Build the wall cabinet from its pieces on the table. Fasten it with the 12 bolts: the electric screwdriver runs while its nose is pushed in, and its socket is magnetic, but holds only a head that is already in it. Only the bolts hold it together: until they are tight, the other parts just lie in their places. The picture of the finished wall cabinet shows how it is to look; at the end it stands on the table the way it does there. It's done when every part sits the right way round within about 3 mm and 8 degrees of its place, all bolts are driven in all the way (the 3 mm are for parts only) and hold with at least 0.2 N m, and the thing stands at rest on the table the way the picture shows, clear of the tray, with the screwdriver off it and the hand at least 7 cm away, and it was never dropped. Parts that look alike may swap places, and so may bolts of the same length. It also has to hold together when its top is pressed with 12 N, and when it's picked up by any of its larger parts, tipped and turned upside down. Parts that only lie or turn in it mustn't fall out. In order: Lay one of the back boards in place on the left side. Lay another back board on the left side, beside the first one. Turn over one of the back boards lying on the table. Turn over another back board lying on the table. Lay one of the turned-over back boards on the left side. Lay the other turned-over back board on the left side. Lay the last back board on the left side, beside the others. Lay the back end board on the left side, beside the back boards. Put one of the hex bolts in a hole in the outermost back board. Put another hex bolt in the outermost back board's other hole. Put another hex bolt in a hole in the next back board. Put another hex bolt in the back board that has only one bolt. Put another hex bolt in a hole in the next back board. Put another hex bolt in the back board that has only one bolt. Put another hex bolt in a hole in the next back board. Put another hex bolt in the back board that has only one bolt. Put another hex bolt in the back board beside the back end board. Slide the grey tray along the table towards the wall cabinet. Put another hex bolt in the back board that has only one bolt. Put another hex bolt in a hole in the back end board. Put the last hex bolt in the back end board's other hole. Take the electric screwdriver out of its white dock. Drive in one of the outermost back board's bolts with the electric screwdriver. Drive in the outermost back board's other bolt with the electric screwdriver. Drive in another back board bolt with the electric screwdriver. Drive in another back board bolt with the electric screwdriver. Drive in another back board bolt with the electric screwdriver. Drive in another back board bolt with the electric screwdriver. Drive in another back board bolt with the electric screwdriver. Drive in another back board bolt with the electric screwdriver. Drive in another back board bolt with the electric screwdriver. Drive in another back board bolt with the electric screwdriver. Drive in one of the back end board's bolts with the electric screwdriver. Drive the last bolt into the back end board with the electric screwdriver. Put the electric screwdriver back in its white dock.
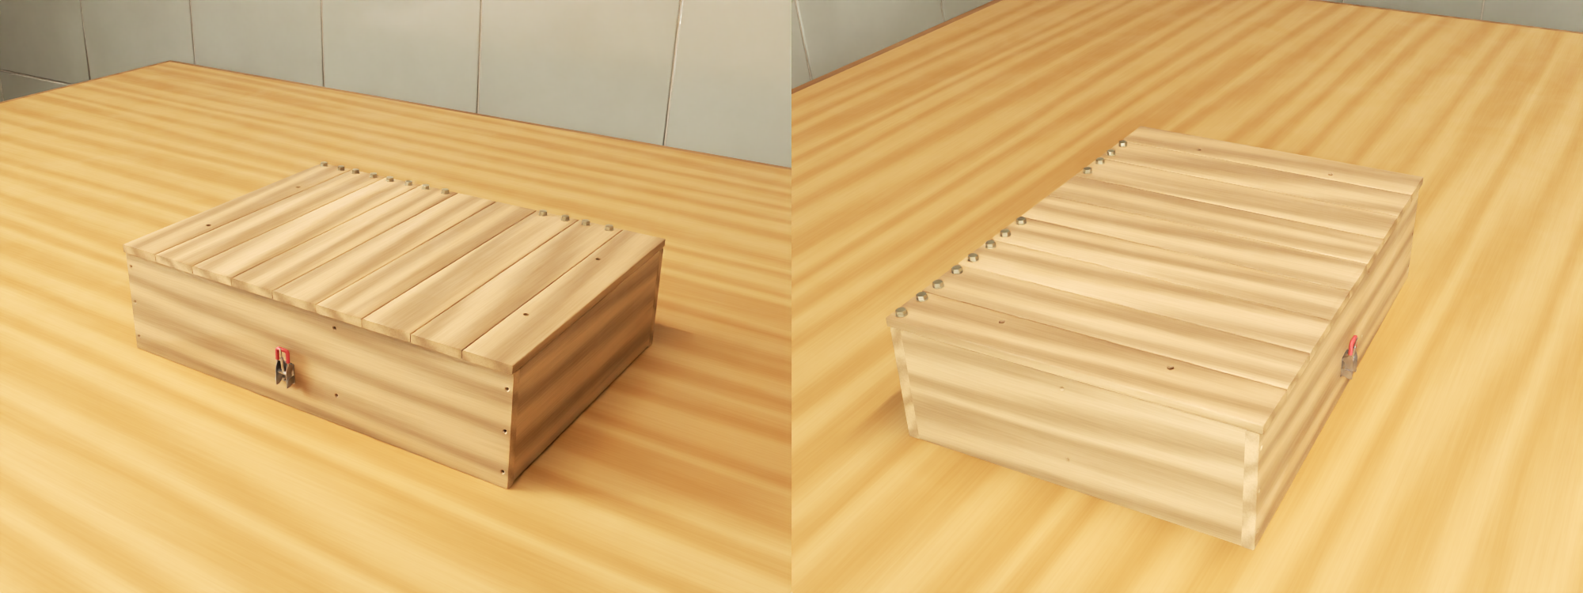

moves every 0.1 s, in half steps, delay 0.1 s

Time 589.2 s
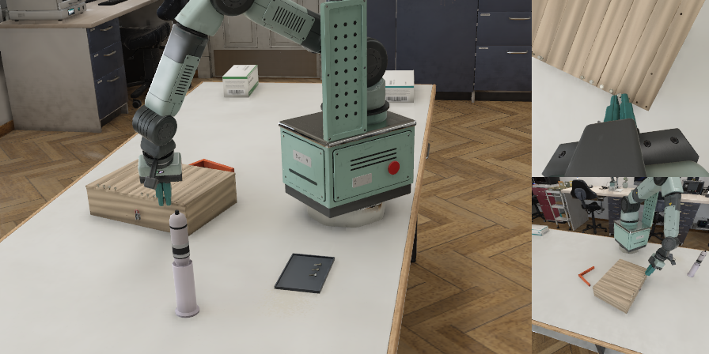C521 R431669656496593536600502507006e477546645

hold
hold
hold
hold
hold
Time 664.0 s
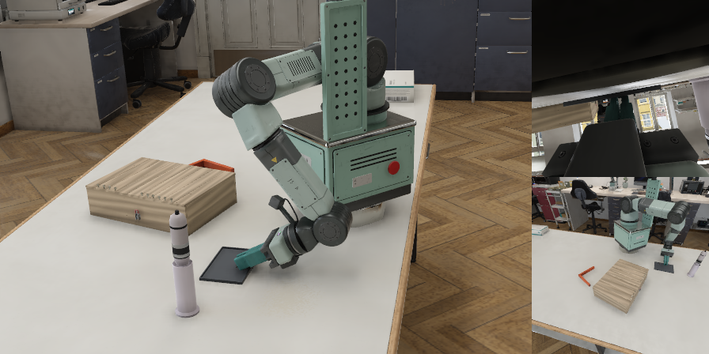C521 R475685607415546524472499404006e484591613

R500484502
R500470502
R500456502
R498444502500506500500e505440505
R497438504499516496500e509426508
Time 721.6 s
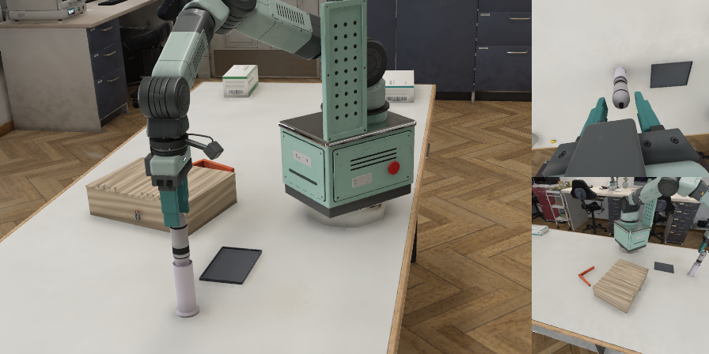C521 R450641567500600501519499598050e476552639

R502556500
R502548500
R500536498
R500524500
R500512500
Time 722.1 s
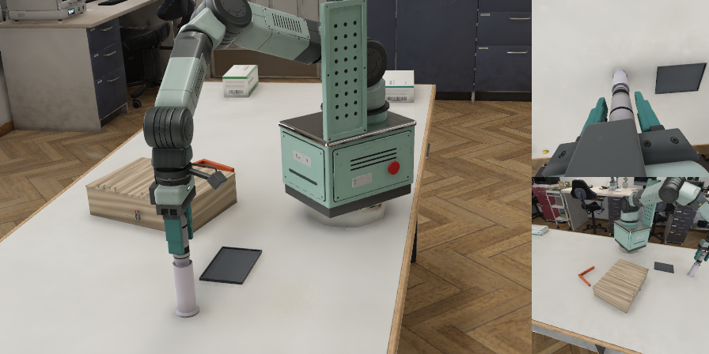C521 R451653567500600501519499598050e474560637

R500506500
hold
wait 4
R500500500500500500460
R500500500500500500460
R500500500500500500460
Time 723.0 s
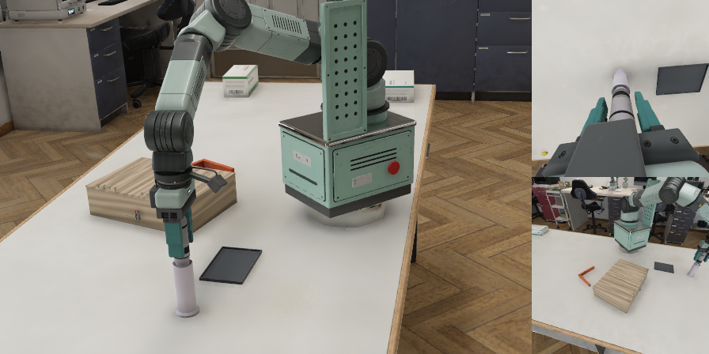C521 R451655567500600501519499598050e473560636

R500500500500500500460
R500500498500500500467
hold
hold
hold
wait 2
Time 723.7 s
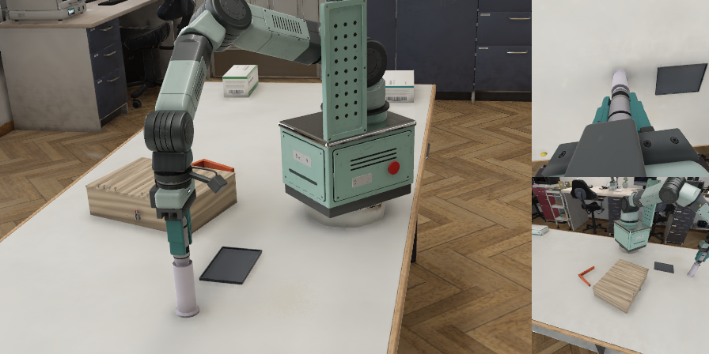C521 R451655567500600501519499598033e473561636

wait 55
R498496498
R498488498
R498470498
R500452500
R498434500
R498416500
R498408500
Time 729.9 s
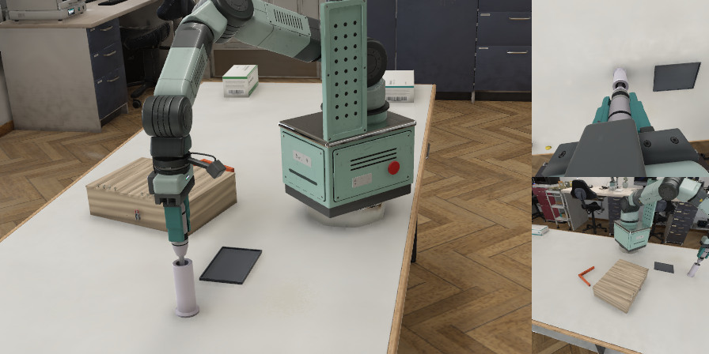C521 R451648567500600501519499598033e475556638

R498410500e512466514
R495416505
R491422515
R487438530500498500500
R476456549500496500500
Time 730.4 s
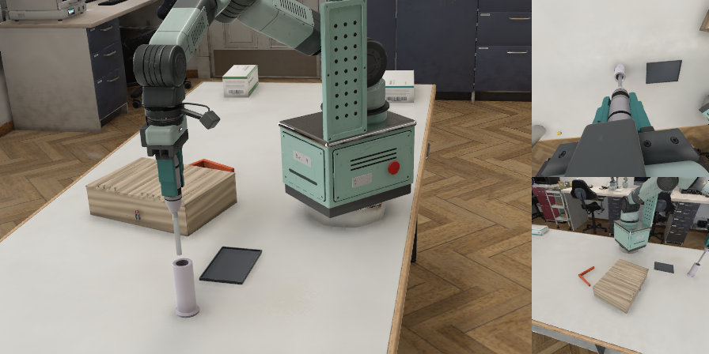C521 R450625568500600501519499598033e479546642

R465476565500496500500
R458488580500494500500
R451496591500494500500e484486570
R448500595500494500500
R446504596500494500500
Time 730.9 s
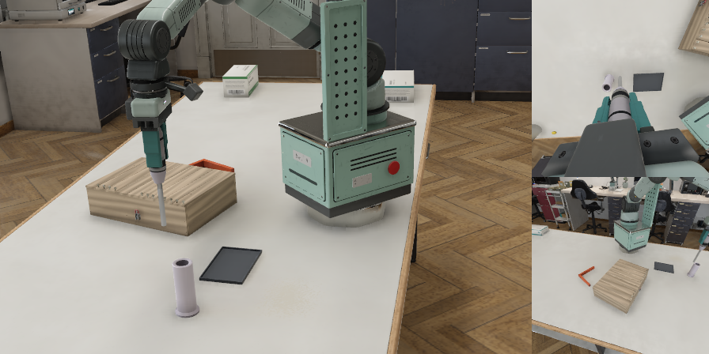C521 R440617586499600500514500599033e477539656

R444502592500494500500
R447502591502494500500
R453500590502494500500e491502557
R453502588500494500500
R446504594500494498500
